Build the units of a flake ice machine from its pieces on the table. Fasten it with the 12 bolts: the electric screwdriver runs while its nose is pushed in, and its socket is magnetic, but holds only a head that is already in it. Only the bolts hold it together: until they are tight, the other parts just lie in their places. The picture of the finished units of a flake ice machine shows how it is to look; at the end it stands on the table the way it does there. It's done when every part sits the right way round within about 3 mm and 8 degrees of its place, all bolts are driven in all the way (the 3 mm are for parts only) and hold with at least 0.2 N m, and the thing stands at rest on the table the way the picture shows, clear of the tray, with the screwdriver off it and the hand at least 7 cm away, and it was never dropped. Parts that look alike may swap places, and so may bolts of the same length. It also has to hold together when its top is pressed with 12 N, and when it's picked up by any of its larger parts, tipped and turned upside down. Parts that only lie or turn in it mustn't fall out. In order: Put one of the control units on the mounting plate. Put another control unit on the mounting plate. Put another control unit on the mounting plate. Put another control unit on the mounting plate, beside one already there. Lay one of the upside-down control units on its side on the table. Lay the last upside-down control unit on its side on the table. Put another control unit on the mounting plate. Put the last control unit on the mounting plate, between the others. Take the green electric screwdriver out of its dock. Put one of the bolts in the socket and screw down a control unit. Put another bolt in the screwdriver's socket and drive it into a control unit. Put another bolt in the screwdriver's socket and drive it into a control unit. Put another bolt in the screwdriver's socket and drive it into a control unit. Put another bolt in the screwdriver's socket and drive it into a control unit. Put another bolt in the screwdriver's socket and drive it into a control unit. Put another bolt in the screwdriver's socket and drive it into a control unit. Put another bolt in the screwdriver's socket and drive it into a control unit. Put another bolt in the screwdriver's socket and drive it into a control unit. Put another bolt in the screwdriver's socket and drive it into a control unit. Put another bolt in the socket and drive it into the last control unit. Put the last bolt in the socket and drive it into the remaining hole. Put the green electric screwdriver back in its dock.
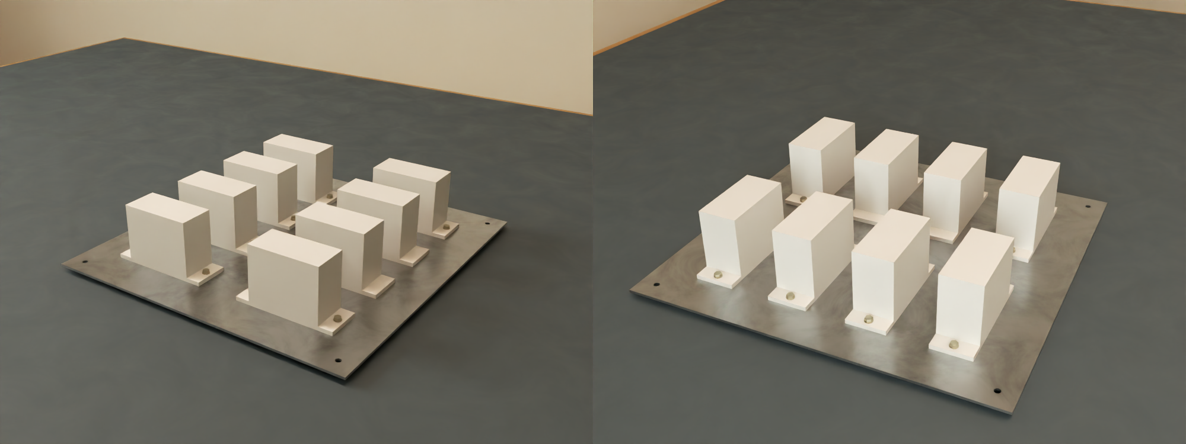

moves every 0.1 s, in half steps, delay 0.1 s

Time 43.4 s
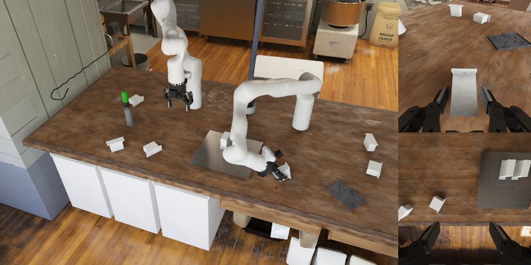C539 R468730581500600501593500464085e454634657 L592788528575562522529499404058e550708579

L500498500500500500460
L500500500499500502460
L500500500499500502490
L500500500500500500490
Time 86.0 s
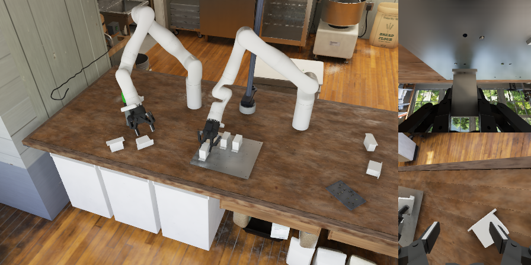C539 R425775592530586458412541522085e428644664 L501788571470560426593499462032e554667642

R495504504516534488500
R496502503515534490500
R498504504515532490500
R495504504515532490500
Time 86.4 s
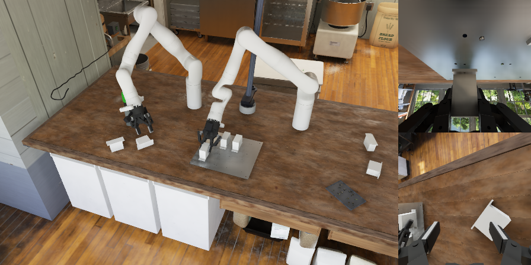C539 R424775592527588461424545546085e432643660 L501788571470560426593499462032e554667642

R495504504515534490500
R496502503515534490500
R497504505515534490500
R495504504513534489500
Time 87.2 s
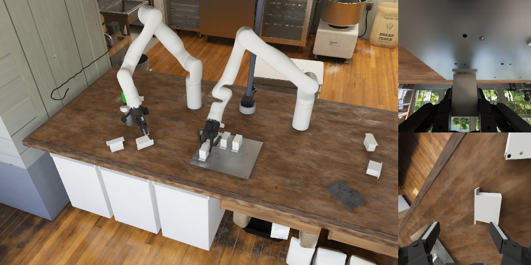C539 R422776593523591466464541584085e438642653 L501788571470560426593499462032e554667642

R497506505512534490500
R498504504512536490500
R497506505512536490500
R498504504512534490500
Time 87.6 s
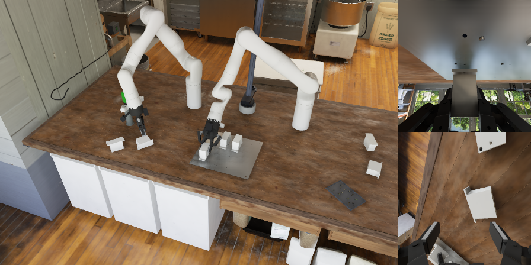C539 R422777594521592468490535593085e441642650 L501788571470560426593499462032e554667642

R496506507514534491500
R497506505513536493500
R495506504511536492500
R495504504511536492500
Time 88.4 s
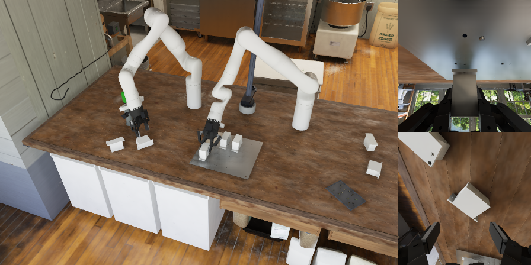C539 R419780595516595473543518589085e447643644 L501788571470560426593499462032e554667642

R497504505510536494500
R494504506510536494500
R498506504510536494500
R494506506510536494500
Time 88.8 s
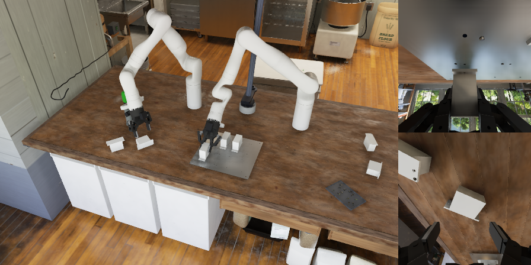C539 R417781596514596476565509575085e450643640 L501788571470560426593499462032e554667642

R495506504510536494500
R493506505507534495500
R494508506506530497500
R494508508506524497500
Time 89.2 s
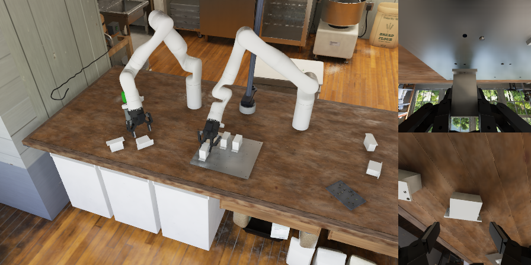C539 R416782598512597479582503557085e452644637 L501788571470560426593499462032e554667642

R494508508504518497500
R494506508503512499500
R497504505
hold
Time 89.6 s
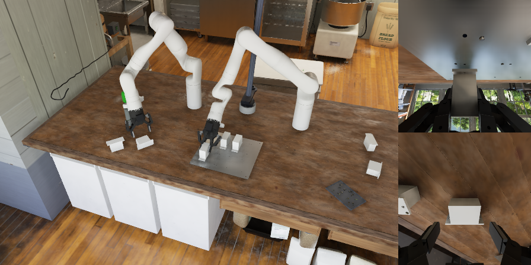C539 R415783599511597480587500549085e452645636 L501788571470560426593499462032e554667642

hold
hold
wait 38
R499504502 L500500500
R499516502 L500502500
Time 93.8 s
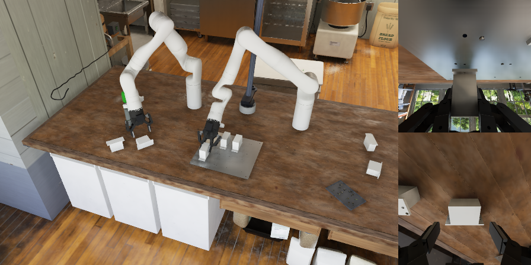C539 R415784599511597480587501550085e452645636 L501788571470560426593499462032e554667642

R499528502501500498500 L501504498
R499534502 L501506498
R497534501 L501506498
R500534500 L500506500
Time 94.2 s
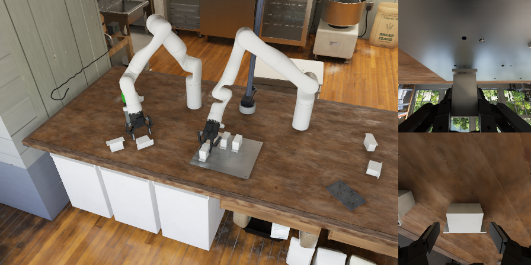C539 R414790599512597480587500550085e448649633 L501789571470560426593499462032e553668642

R501534498 L500506500
R500526500
R502518501 L500504500
R500508500 L500504500
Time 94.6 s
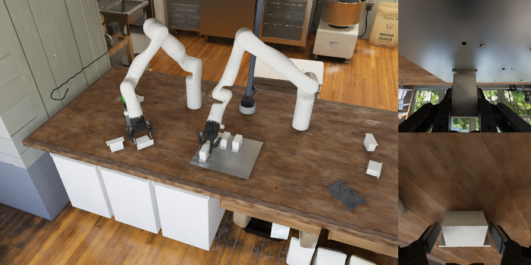C539 R414796599512597480587500550085e445652631 L501790571470560426593500462032e553669642

L500504500
hold
R500500500500500500460
R500500500500500500460
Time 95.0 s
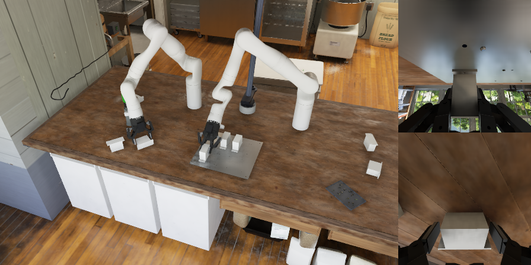C539 R415796599512597480587500550085e445652631 L501790571470560426593500462032e553669642

R500500500500500500460
R500500500500500500460
R500500500500500500490
R500500500500500500490
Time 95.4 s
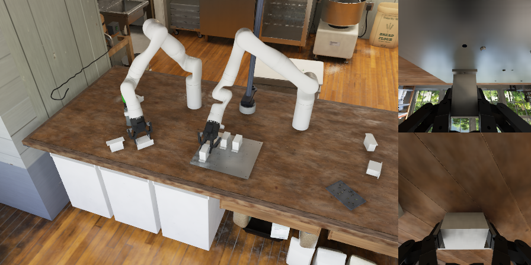C539 R415796599512597480587500550065e445652631 L501790571470560426593500462032e553669642

R500500500500500500490
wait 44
L500498500
L500484500
L498466499
L500450500
L502448501
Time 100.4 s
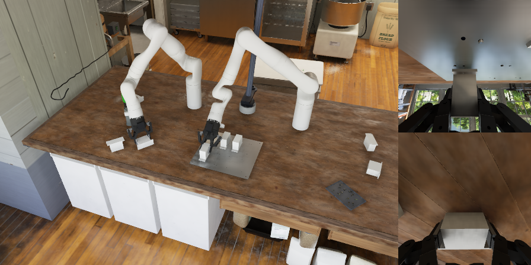C539 R415796599512597480587500550065e445652631 L501786571470560426592499462032e556664641

L501458503
L497470501
L497484501
L500494500
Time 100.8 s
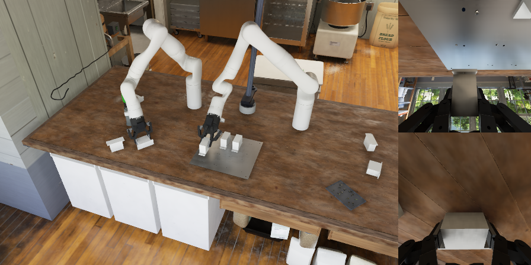C539 R415796599512597480587500550065e445652631 L501778572470560426593499462032e560660640

hold
L500500500
hold
hold
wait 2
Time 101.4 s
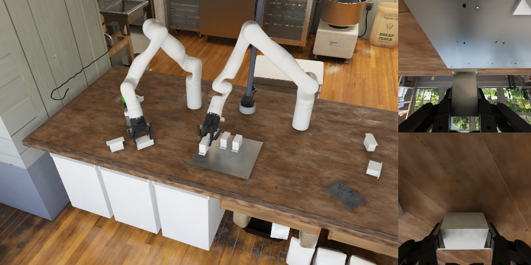C539 R415796599512597480587500550065e445652631 L501778572470560426593499462032e560660640

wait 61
L500502500
L505510498500498500500
L508520498498496499500
L506532497
L502536501
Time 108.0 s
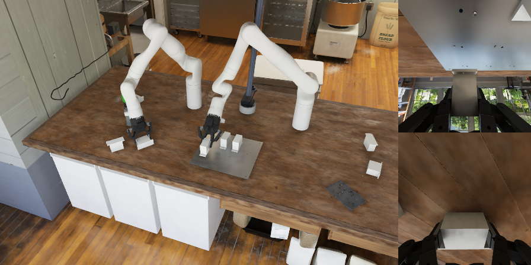C539 R415796599512597480587500550065e445652631 L502782571472560425593499464032e557663641

L500532500
L500522500
L498512499
L500504500
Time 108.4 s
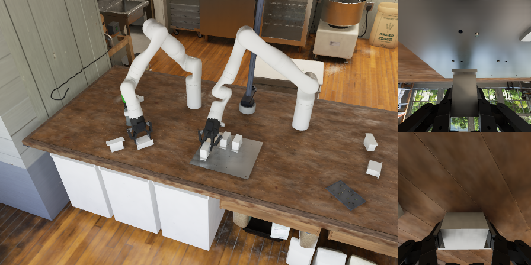C539 R415796599512597480587500550065e445652631 L502787571472560425593499464032e554667642

hold
hold
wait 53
L498498499
L496498500502502501500
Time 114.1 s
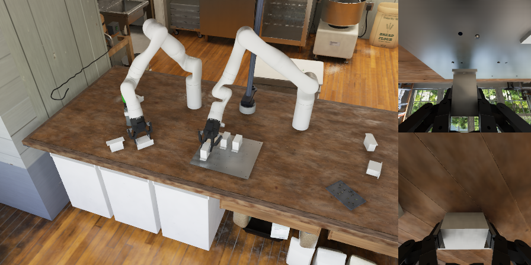C539 R415796599512597480587500550065e445652631 L502787571472560425593499464032e554667642

L496502500
L498506499
L500510500
L499508502501502503500
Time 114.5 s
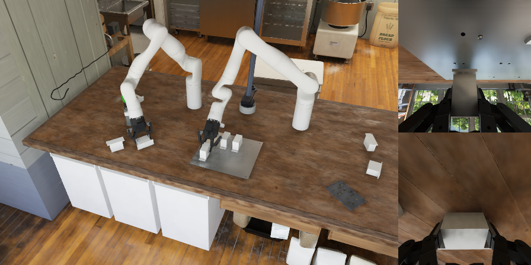C539 R415796599512597480587500550065e445652631 L501788571471560426593499463032e554667641

L499506502
L500506500
L500506500
L500504500
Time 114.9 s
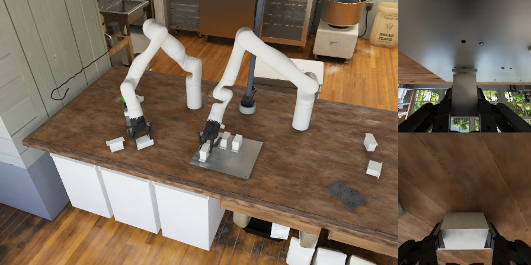C539 R415796599512597480587500550065e445652631 L501789571470560426593501462032e553668641

L498502499
L498504499
hold
hold
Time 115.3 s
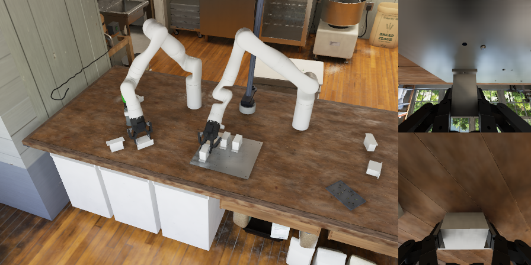C539 R415796599512597480587500550065e445652631 L501790571470560426593501462032e553669641

hold
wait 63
L499502497500500500526
hold
hold
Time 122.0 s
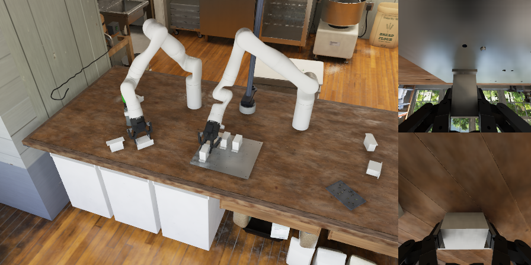C539 R415796599512597480587500550065e445652631 L501790571470560426593500462046e553669641

L499500502500500500500
R500498500 L499498502
R500486500 L499484502e508488506
R504468500 L500466500
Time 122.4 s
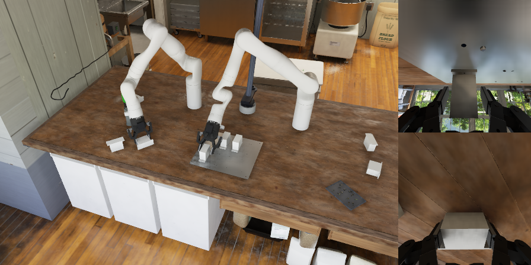C539 R415796599512597480587500550065e445651632 L501790571470560426593500462058e553668642

R520448501498500499500 L500440500
R543440505500504496500 L504422502
R564444507500520487500 L501402498
R579460508502536476500 L506398489
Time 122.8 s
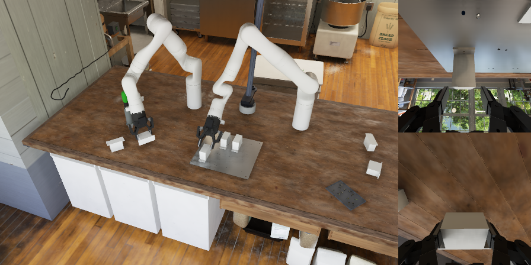C539 R420785600513597479588498547065e454643637 L501776571469560426592501462058e562657640

R582476512503546465500 L522402471
R574480510505548462500 L541414456
R568484509506550458500 L560430443503496499500
R564484507509550457500 L565440437505496503500
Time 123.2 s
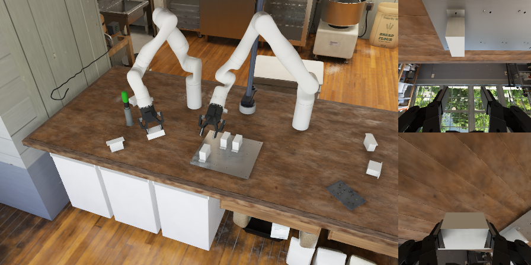C539 R436780602528593475596475516065e456641640 L507757565470561426593500462058e577643633

R563486509511548458500 L569446435507494504500
R563486509514546457500 L571448436508492502500
R562488508516546457500 L570448437510490503500
R562490503519544456500 L571448436512490504500
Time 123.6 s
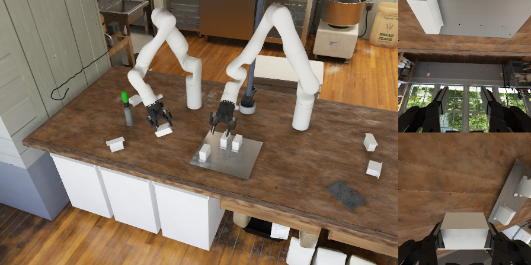C539 R449778604545584470583449480065e454642639 L521746551472564428594504467058e593634626

R562492503521542457500 L570454437512488504500
R563492502523540456500 L563458441512488504527
R561492501524540454500 L555462448513488505500
R563492502527538453500 L554462449511486506500
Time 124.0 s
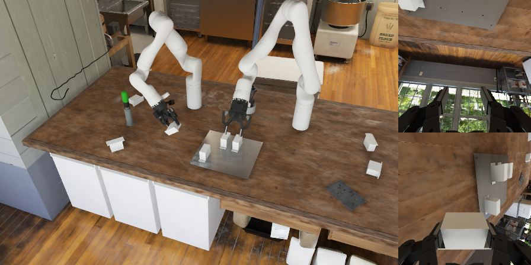C539 R462776605560573467553433448065e450647635 L535736539476569431596509475058e608628620

R564494500529536454500 L554466454512486504500
R566494499529532454500 L561466453513486505500
R567496497532530453500 L572468454513484505500
R565498494533530454500 L579474458513482505500
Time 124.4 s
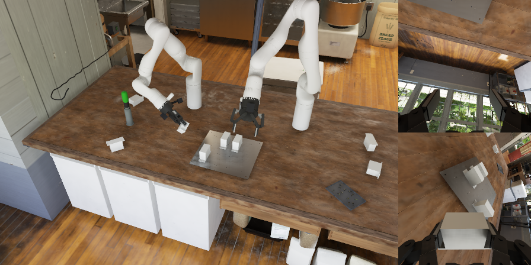C539 R476775606573559464515436425065e446654628 L547729529480573435598515486085e618626618

R566500492536526453500 L585480459516482504500
R564500491536524453500 L592484458516482504500
R562502490538522454500 L600492465516480504500
R562504490538520454500 L605502472513480505500
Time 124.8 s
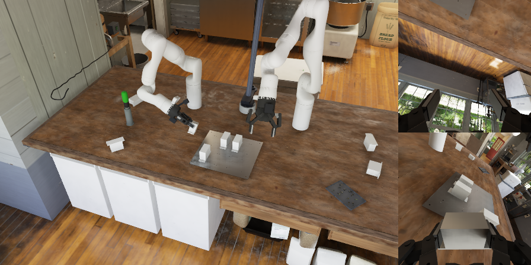C539 R490775604583542463481459411065e442665619 L566725521486580441598518501085e626625617

R570504487540516455500 L607508478513480505500
R578506485538514459500 L605516486514480503500
R576514486527510471500e517566450 L601518493516476504500
R562524490517506482500 L603524498517472502500
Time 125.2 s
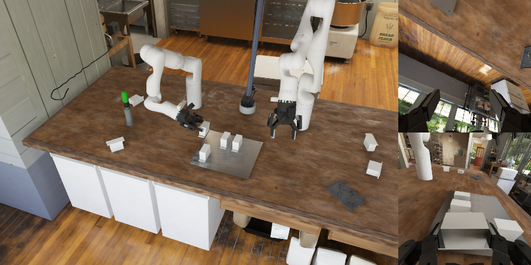C539 R506776602589527463464494407065e443679609 L587727517491585447596521517085e632624618

R544534494506504492500 L602528500519470503500
R529540497 L601528502517472502500
R512538499 L602532504515472501500e498502487
R502530501 L598538511515472501500
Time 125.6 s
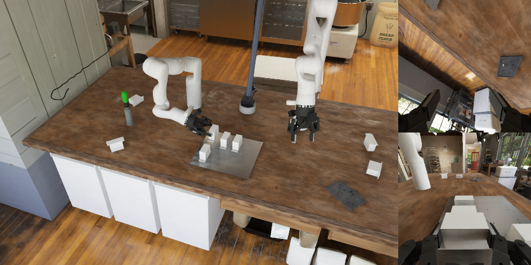C539 R515783601590523462461500408065e444690602 L608732516499590457590519539085e633624616

R499516502 L596542515513474500500
R500506500 L599542514512474499500
L599546519513474498500
L596548519513474498500
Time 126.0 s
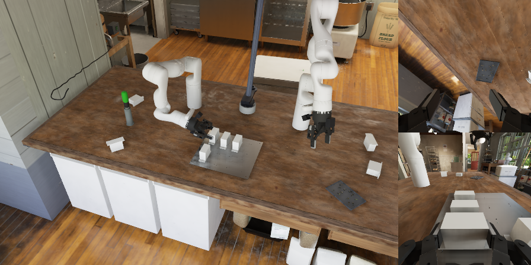C539 R515786601590523462461500408065e444692602 L628741519506594466581515557085e633625611

L595548521510476498500
L595550526510476498500
L592548526508478498500
L590548527509478496500
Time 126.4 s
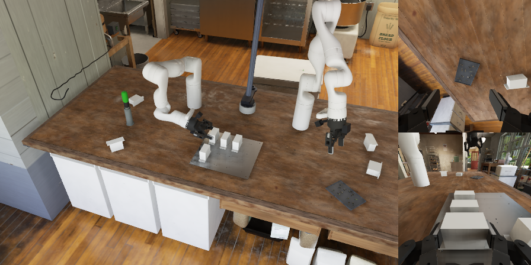C539 R515786601590523462461500408065e444692602 L648751524512596475569510571085e634626604

L590550527507478495500
L590550527506480497500
L590552527506482497500
L591550526505484498500e521520448
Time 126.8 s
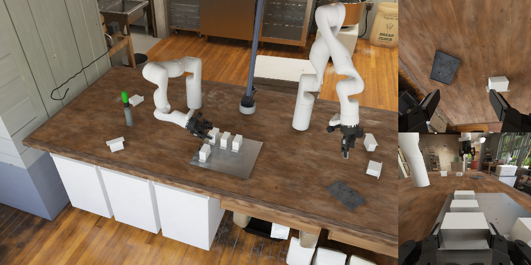C539 R515786601590523462461499408065e444692602 L667762529518597483558504581085e637629595

L590554527504486497500
L592554526502488496500
L587554528504492497500
L583550528501494498500
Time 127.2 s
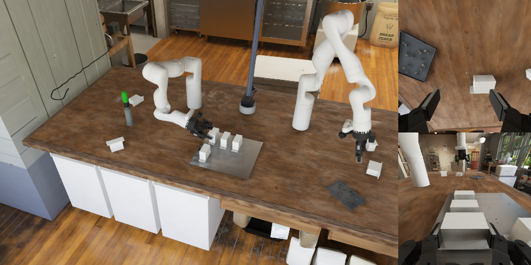C539 R515786601590523462461500408065e444692602 L686773535521597488550500587085e645634584

L571542524501496498500
L559532520
L544522512
L529516509
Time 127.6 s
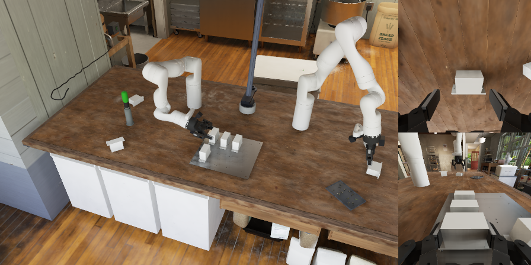C539 R515786601590523462461500408065e444692602 L700781540522597489548499588085e656638579

L514506503
hold
hold
L500500500
